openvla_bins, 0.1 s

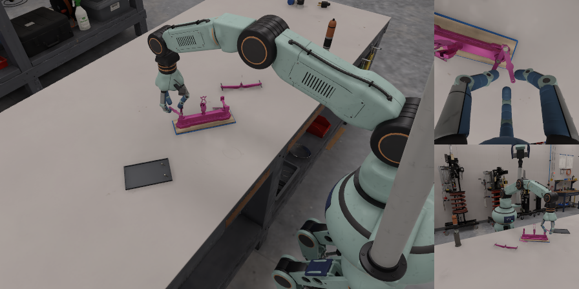R -159 -141 1167, 1 69 73, -100 4 -3, 32, tips 0 -24 147, 21 12 146, -20 12 146. Base. Camera 836, -1 -69 -73

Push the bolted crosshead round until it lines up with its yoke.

128 128 128 128 128 128 60 128 128 128 128 128 128 128 128 128 128 128 128
